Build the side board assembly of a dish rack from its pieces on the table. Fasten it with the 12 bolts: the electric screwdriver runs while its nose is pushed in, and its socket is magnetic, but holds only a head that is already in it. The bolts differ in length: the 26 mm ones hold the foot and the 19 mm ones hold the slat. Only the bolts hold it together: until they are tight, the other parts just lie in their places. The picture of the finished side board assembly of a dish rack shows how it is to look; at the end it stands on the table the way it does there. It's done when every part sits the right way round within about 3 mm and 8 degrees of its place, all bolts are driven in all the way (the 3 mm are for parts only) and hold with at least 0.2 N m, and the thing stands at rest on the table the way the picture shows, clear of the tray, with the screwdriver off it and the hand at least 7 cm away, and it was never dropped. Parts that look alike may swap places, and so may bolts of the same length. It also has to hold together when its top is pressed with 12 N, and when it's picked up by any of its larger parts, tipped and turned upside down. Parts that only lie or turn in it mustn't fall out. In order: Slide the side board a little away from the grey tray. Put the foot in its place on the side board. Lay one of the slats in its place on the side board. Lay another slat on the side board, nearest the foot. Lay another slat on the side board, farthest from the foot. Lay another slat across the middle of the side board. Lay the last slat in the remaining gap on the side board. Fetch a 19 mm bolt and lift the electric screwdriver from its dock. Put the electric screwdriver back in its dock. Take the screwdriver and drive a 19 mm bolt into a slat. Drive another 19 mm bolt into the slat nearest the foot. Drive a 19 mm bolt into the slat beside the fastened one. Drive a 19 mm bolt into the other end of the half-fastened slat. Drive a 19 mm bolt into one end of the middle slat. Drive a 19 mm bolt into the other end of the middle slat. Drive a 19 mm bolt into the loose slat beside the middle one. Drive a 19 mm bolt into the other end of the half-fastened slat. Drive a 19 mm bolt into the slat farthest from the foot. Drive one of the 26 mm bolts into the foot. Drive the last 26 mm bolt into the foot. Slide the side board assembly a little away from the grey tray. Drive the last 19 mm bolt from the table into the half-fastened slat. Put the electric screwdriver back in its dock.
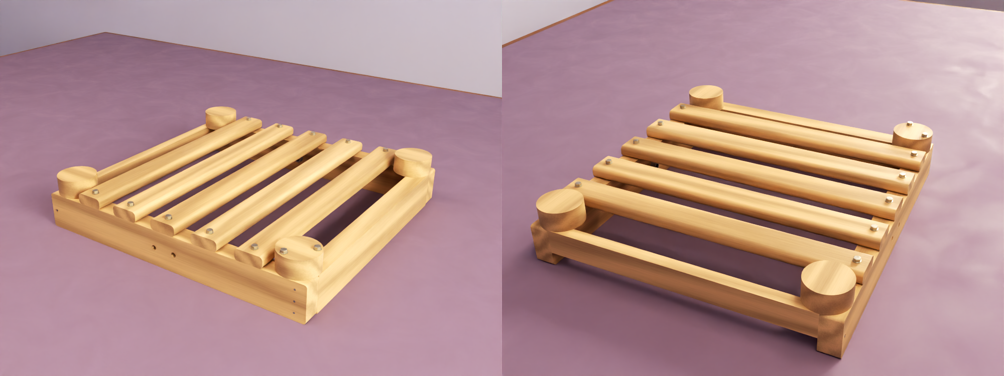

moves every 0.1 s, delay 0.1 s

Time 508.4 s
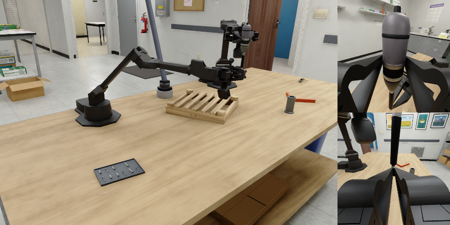C523 R583572541571512570570494429002 L583536535492507401400501508035

hold
hold
hold
hold
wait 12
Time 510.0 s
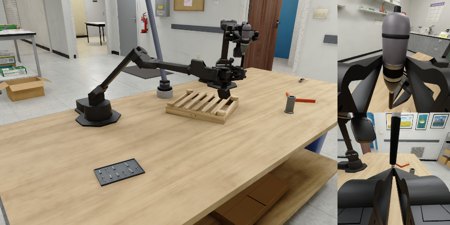C523 R583572541571511570570493429002 L583536535492507401400501508035

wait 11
R494458502 L500484503
R495463501500500493500 L500490501498500501500
R495466501 L500495499499500501500
L500498497
R495467501 L500499497
R495467501500500494500 L500498496499500499500
L500497497498500499500
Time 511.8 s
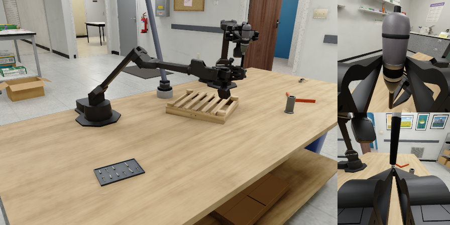C523 R583572541571511569570492429002 L583536535492507401400501508035

L500497497498500502500
hold
L500497498499500500500
L500497499499500499500
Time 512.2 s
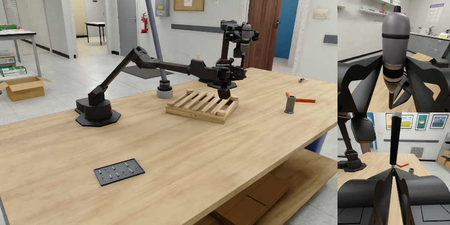C523 R583572540571512569570492429002 L583536534492506401400500508035

L500497499499500501500
R495463505 L500497499499500502500
R494455505501500492500 L500499498499500501500
R493451505 L500499498500500499500
R493450505501500491500
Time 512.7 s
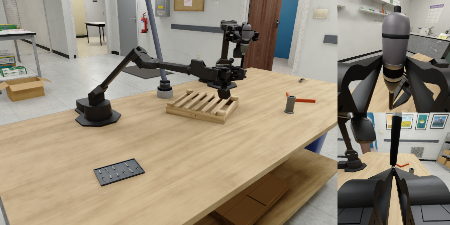C523 R583572540571512569570493429002 L583536534492506401400499508035

L500499499
hold
hold
hold
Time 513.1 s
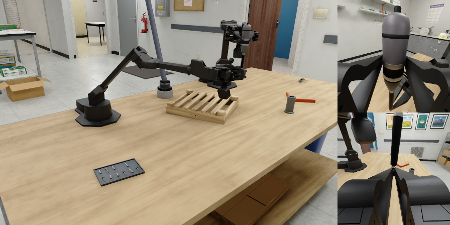C523 R583572541571512569570493429002 L583536534492506401400500508035

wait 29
L500493501
L501484504
L501479505500500499500
hold
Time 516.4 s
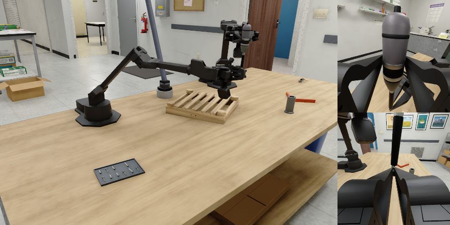C523 R583572541571511570570493429002 L583536534492508401400500508035

hold
hold
hold
hold
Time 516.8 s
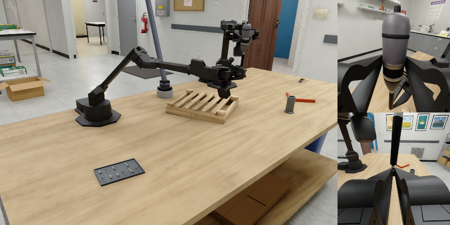C523 R583571541571511570570493429002 L583535534492510401400501508035

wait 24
R493456501 L501484504
R494460502500500493500 L501491501499500500500
R495465502 L501497499500500500500
L501500498501500500500
R495466502 L501501498
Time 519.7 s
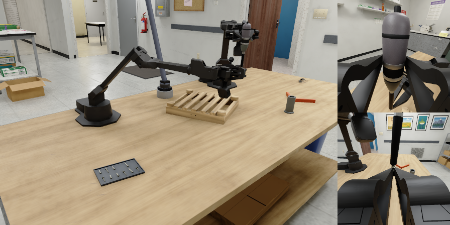C523 R583571542571510570570493429002 L583535534492510401400501508035

L501499497500500498500
L501498497499500498500
L501497497499499500500
L501497498499499502500
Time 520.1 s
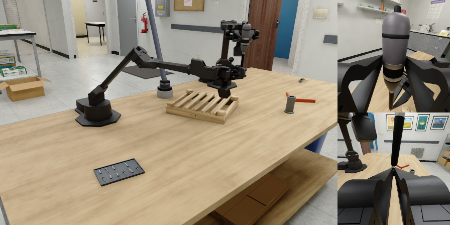C523 R583571542571510570570492429002 L583536534492510401400501508035

L500497498498500500500
L499498498498500498500
L499498498499500500500
R495464502 L500499499499500502500
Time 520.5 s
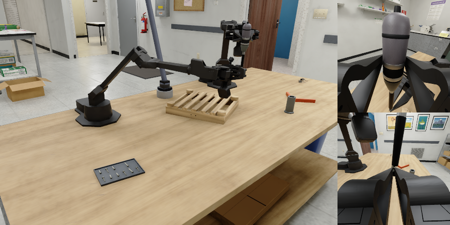C523 R583571542571510570570492429002 L583536533492509401400501508035

R493457503501500493500 L500500499500500501500
R492451503501500492500 L500501499500500499500
R492450503
hold
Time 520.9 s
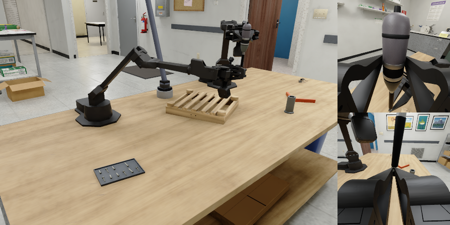C523 R583571542571510570570493429002 L583536533492509401400500508035

hold
R492450503500500491500
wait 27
L501494503499500499500
L501479513496500499500
L502468520494500499500
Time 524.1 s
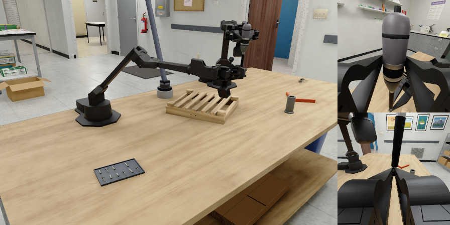C523 R583571542571510570570493429002 L583536533492509401400500508035

L502465521
hold
hold
hold
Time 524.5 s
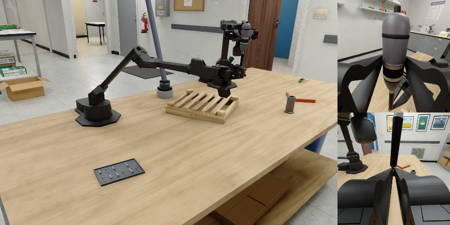C523 R583570543570510570571493430002 L583535535492509401400500508035

L502468514
hold
hold
hold
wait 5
